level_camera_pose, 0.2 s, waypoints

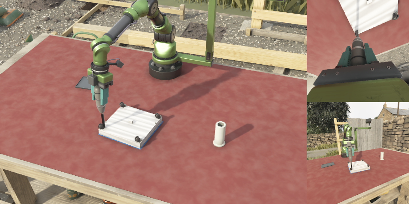R -233 938 1289, -10 99 -10, 74 1 -67, 39. Camera 1116, -1 60 80, 100 2 0
R442735572490599490574501433039

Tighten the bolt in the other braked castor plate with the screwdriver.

R442737572490599488574500433029
